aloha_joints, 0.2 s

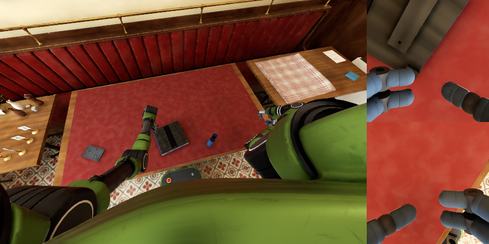R joints 66 25 70 40 -97 88, 358 -681 936, 0 -1 -100, -87 -50 0, 22, tips 0 -20 129, 12 19 131, -12 19 131. L joints -15 19 60 -23 -111 -37, 506 146 824, 0 -1 -100, -64 77 -1, 26, tips 0 22 130, 12 -21 130, -12 -21 130. Torso joints 752. Base. Camera 95 -17 1737, 43 -10 -90, -23 -97 0
[-0.262, 0.326, 1.052, -0.402, -1.940, -0.648, 0.20, 0.000, 0.022, 0.130, 0.012, -0.021, 0.130, -0.012, -0.021, 0.130, 1.160, 0.437, 1.214, 0.700, -1.701, 1.531, 0.17, 0.000, -0.020, 0.129, 0.012, 0.019, 0.131, -0.012, 0.019, 0.131, 0.752, 0.000, 0.000, 0.000]

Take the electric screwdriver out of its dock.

[-0.257, 0.324, 1.054, -0.403, -1.937, -0.654, 0.21, 0.000, 0.022, 0.129, 0.012, -0.021, 0.130, -0.012, -0.021, 0.130, 1.157, 0.428, 1.234, 0.700, -1.706, 1.538, 0.17, 0.000, -0.019, 0.129, 0.012, 0.018, 0.131, -0.012, 0.018, 0.131, 0.752, 0.000, 0.008, 0.000]
